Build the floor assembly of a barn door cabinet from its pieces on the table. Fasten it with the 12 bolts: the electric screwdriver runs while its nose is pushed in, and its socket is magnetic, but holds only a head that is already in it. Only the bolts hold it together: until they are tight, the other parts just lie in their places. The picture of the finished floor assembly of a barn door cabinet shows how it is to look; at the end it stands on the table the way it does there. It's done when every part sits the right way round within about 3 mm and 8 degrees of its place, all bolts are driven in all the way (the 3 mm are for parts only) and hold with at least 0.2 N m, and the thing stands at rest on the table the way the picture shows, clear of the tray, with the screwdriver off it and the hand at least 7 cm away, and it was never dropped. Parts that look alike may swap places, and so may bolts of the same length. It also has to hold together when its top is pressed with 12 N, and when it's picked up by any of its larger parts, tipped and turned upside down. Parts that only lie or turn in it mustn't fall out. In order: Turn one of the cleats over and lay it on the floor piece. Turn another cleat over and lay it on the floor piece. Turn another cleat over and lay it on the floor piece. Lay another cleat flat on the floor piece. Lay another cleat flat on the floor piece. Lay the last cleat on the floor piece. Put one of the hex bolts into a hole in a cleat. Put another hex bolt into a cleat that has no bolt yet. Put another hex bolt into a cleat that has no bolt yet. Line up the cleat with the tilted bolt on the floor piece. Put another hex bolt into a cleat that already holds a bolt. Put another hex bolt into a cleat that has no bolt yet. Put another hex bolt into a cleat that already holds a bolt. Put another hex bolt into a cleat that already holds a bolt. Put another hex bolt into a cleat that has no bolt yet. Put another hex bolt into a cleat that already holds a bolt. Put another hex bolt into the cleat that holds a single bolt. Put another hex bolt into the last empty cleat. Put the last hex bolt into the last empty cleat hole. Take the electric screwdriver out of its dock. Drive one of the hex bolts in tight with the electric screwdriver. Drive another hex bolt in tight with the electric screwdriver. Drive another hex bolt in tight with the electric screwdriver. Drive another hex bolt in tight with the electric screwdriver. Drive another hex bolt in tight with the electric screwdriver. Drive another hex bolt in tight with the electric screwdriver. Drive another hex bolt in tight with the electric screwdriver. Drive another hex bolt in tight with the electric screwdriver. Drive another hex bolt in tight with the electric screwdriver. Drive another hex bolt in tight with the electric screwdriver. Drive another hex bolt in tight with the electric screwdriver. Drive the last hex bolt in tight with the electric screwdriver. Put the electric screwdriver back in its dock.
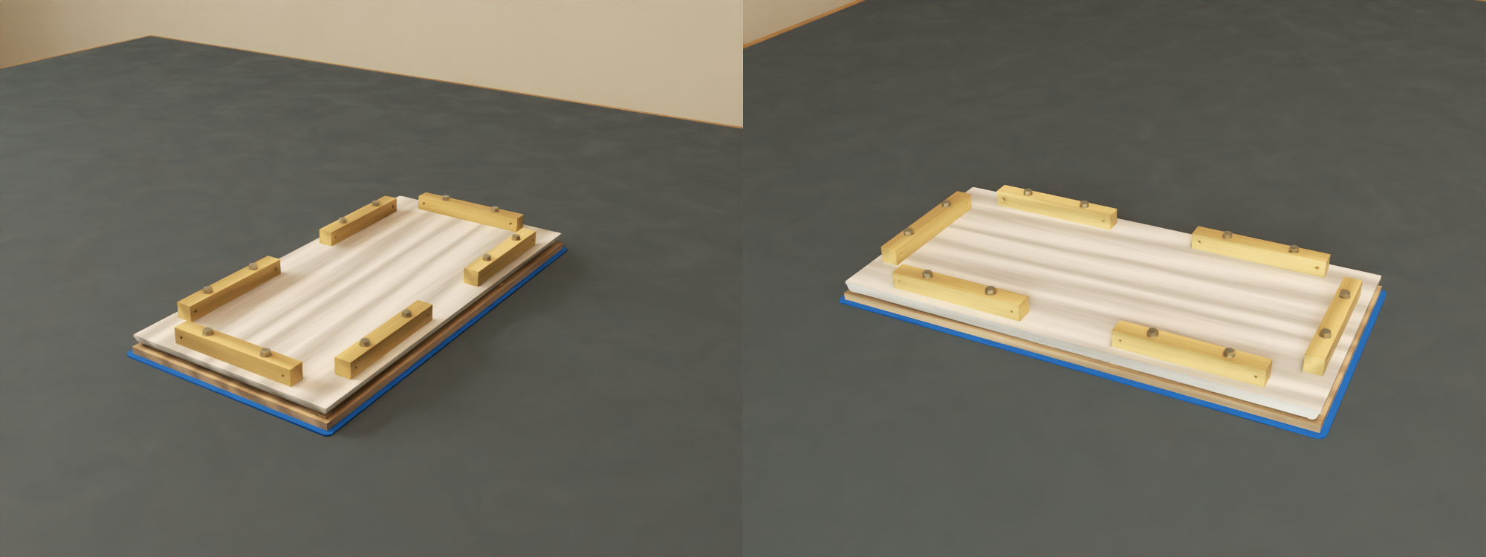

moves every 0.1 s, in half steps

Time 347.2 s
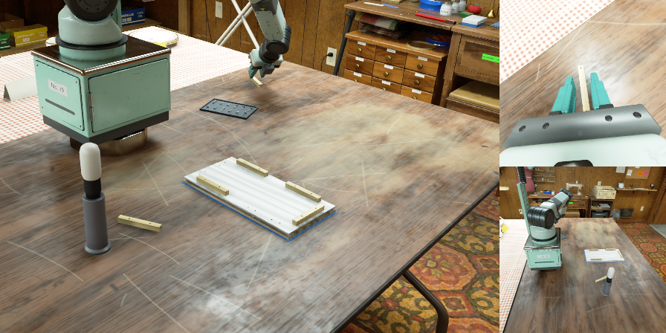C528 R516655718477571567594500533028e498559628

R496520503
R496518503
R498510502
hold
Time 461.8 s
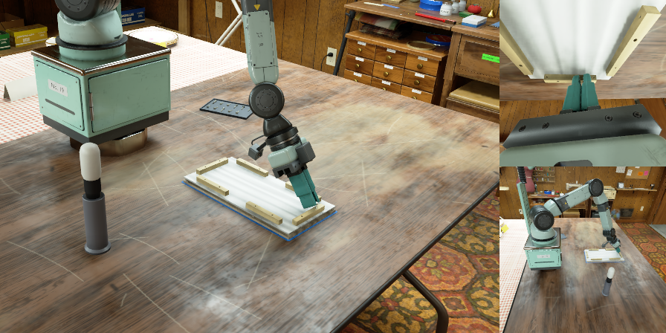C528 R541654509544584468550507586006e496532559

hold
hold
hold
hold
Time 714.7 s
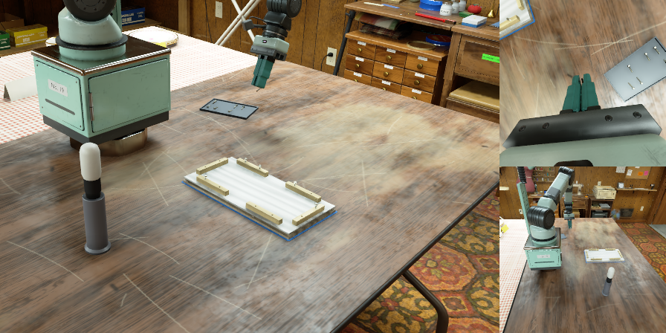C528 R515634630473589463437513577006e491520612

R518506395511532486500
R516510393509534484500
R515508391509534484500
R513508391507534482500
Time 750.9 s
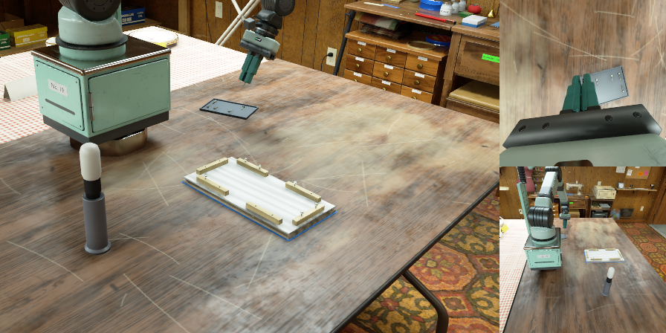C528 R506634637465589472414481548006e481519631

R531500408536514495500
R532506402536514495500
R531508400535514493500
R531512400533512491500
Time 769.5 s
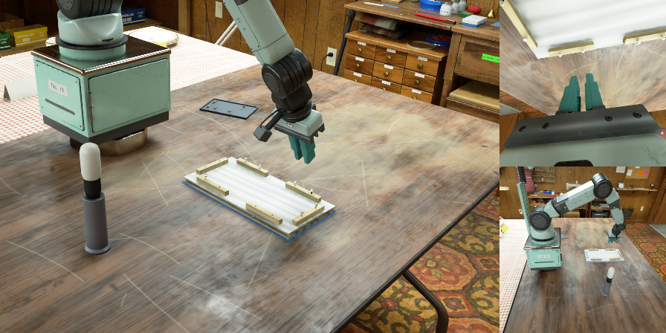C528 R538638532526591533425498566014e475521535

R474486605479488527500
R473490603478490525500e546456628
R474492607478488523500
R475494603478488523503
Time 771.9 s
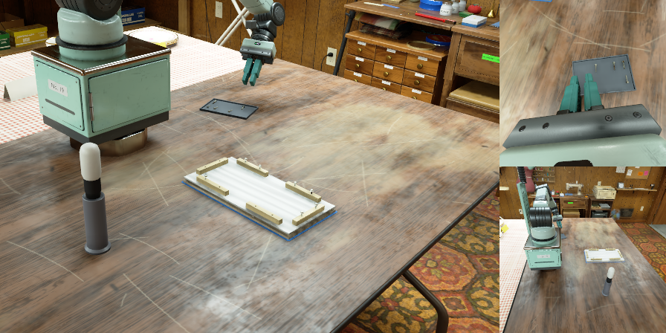C528 R508644659475567431406499534012e472555659

R494562513490496502500
R497548505
R500530500
hold
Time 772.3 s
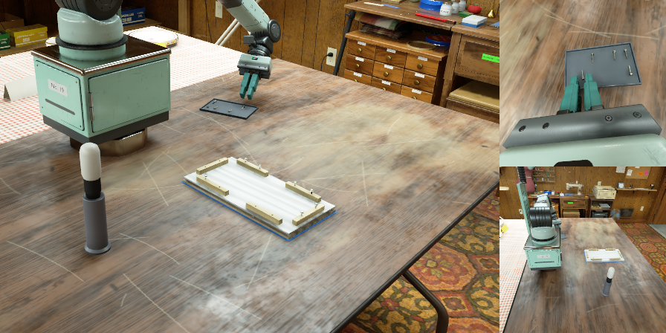C528 R507654661475564427405500532012e472569660

hold
hold
hold
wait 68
R500500498
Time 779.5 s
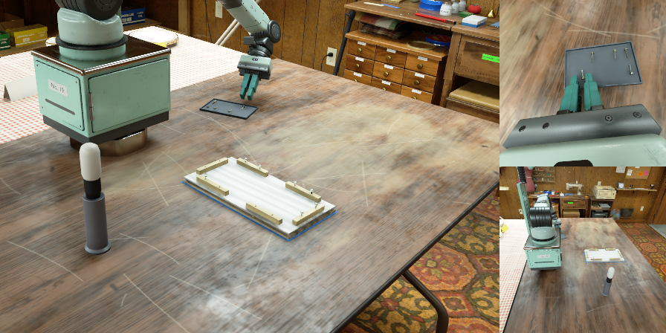C528 R508654661475564427405500532012e473568660

R497504486
R495508474
R492512471
R493514475
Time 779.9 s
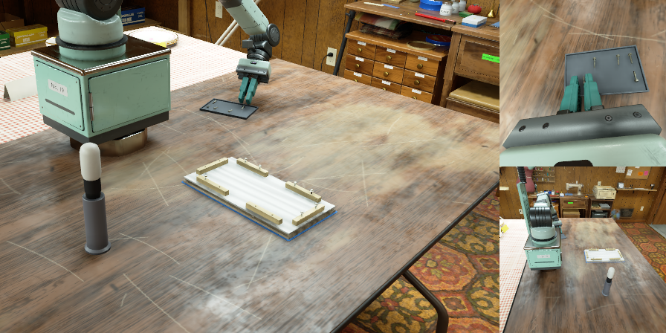C528 R506656656475564427405500532012e473566660

R495514485
R497512495
R500510500
hold
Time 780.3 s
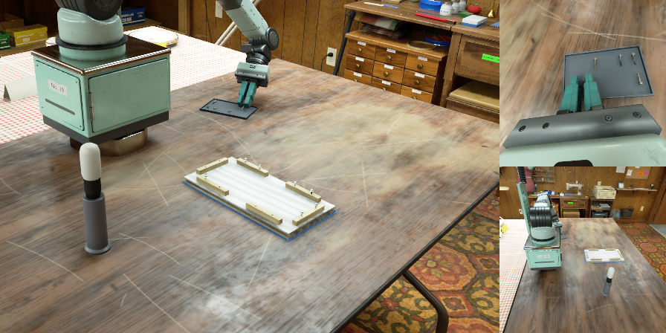C528 R506658655475564427405500532012e473566660

R500502500
R498502500500500500488
hold
R500502500
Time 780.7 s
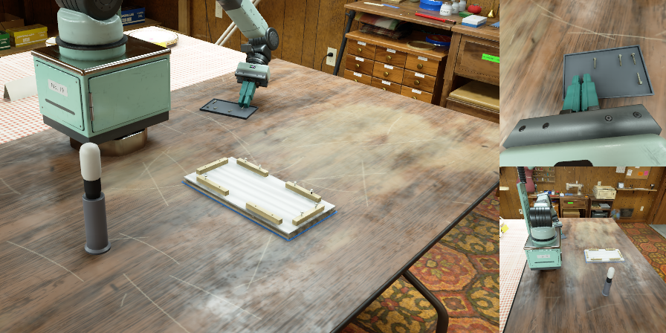C528 R506658655475564427405500532006e473566660

hold
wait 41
R500496500
R500476498e493474505
R501454496504502501500
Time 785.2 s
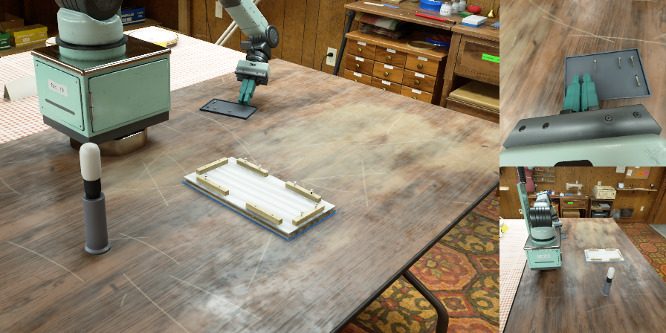C528 R506655655475564428405500532006e472564660

R504434491509506504500
R508424476514510507500
R507422452520514510500
R508430429525516511500
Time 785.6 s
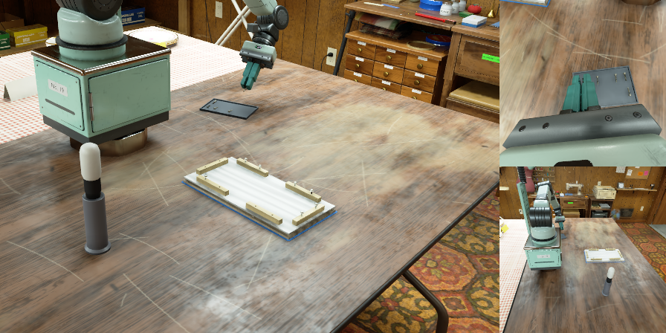C528 R507640648466571438408491539006e475546655

R513444412524518509500
R514462404524516508500e530426425
R512482396524516506500
R510496394523516504500
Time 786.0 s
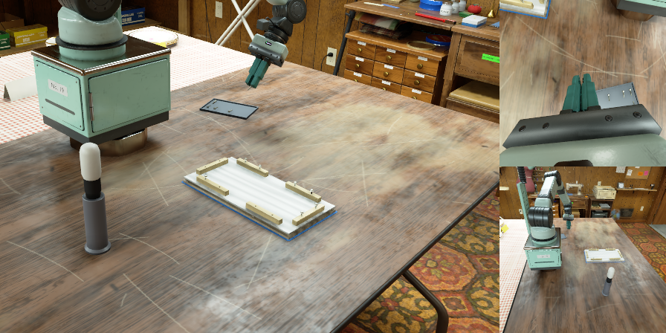C528 R510634627456578456414479547006e482529639

R506506395523514504500
R504510395522514500500
R507510393522514498500
R512510394520514496500e524480416
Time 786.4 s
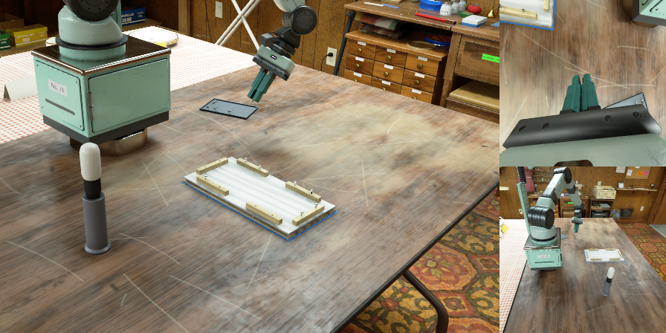C528 R511636606453584473419471551006e489522621

R516508393521512494500
R513506389520512490500
R511504388520512488500
R509504390518512486500
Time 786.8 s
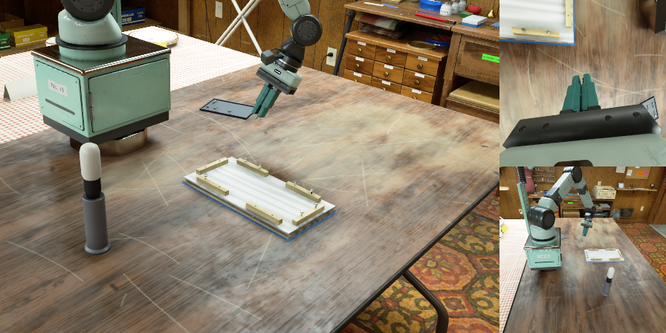C528 R514637582457590490422469553006e492518601

R509508388519512484500
R510508396519512482500
R506508397518512478500e488492398
R504506397518512476500
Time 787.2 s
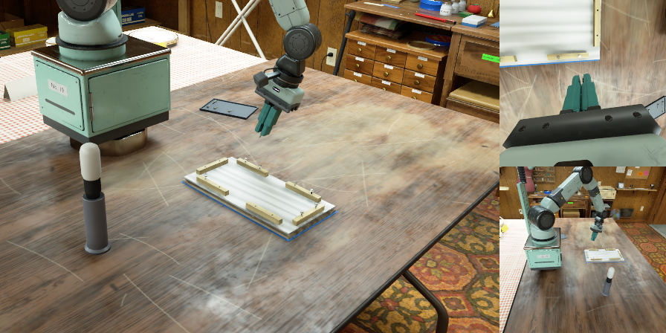C528 R516638563468595504422471556006e492516579

R501508394517512474500
R502510387519512472500
R506510387518514468500
R508508395518514468500
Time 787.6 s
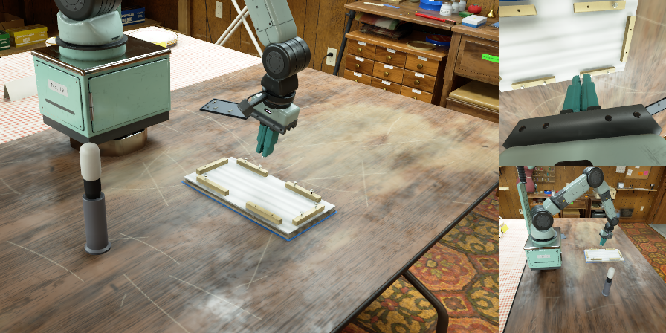C528 R517640537491598520423480560006e484516555

R506508395518512466500
R505508401518512466500
R504508407515512464500
R503512412515512464500e428540404
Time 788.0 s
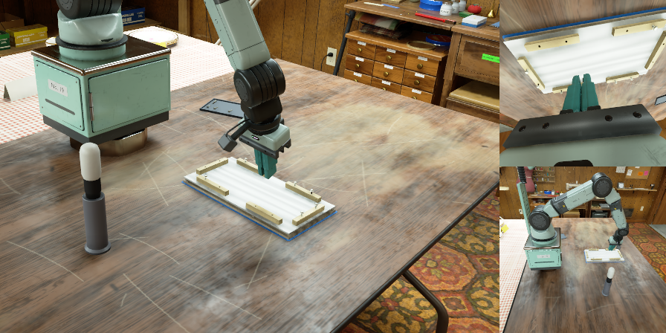C528 R518642519513594530424490564006e471521530

R502516416513510465500
R501520422514510469500
R503526432511508475500
R504532448507506482500
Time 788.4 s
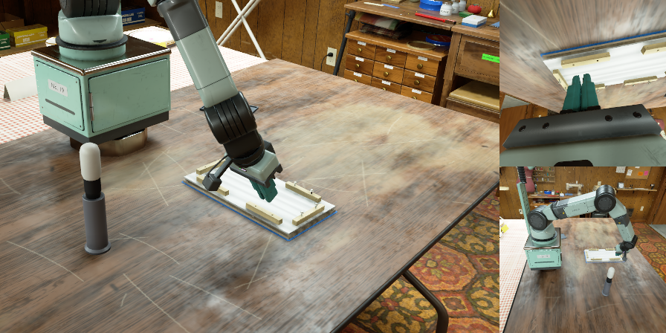C528 R518647502536585538428500569006e458533514

R504536471
R502532489
hold
hold
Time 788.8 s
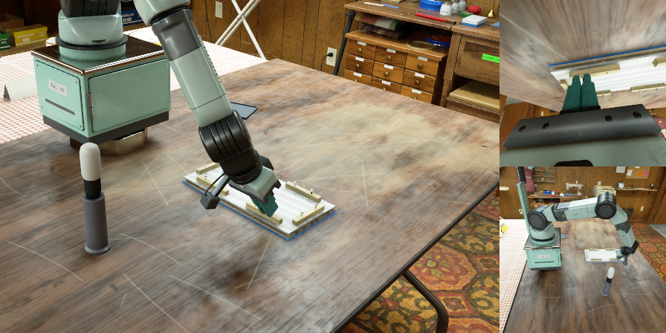C528 R519652499539584538428502570006e456540510

R500500500
hold
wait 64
R500502500
R502502498
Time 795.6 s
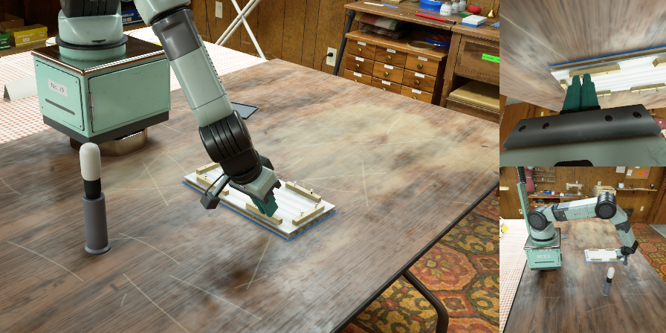C528 R519652499539584538428502570006e456540510

R502504498
R502504500
R500504502
hold
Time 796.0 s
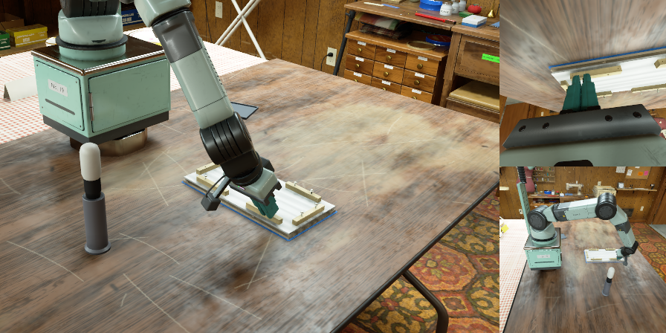C528 R519653499539584538428502570006e456540510

R500502500
hold
R500504500
hold
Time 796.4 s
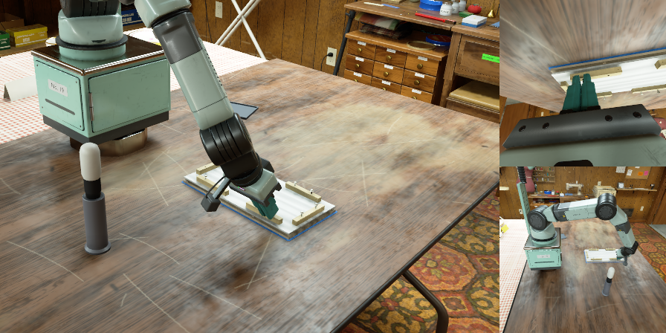C528 R519653499539584538428502570006e456541510

R500504500
R500506500
R500510498
R500510498500500500514
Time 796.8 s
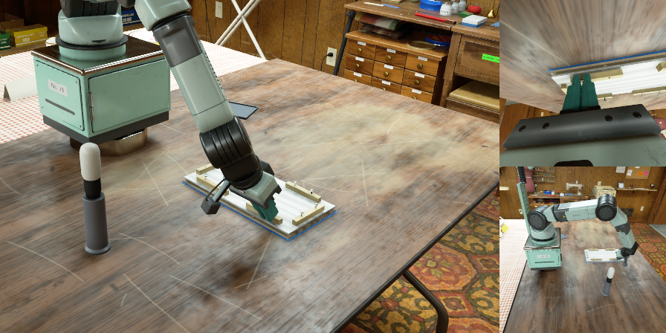C528 R519654499539584538428502570006e457542510

R500508500500500500508
hold
R500500500
hold
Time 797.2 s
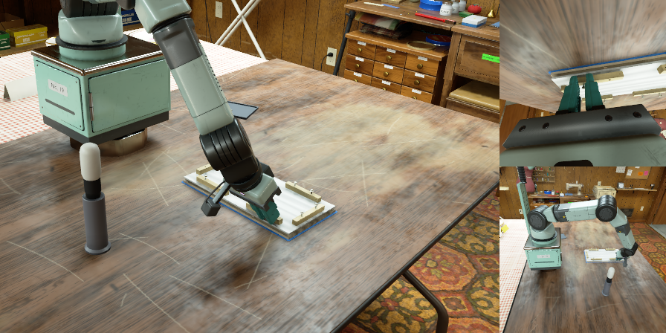C528 R519655499539584538428502570014e457543510

hold
hold
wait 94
R500490500
R500470502
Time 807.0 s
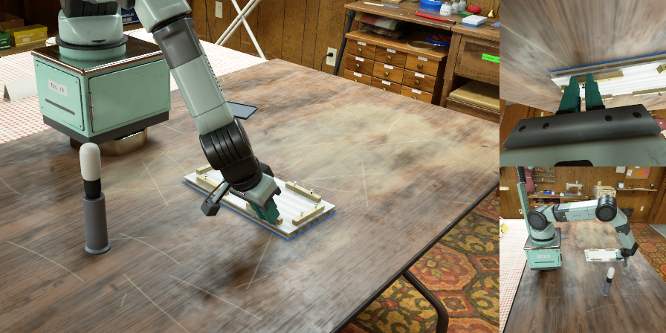C528 R519655499539584538428502570014e457542510

R502448508498500502500
R498432521497498507500
R494430544494494513500
R490438571490492520500
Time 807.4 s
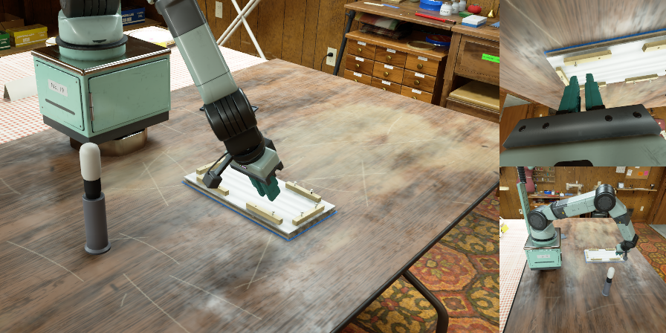C528 R518642503534587537427500569014e457529516

R488456592485492525500e550412590
R486474605485490527500
R487488611485490527500
R485496609485490527500
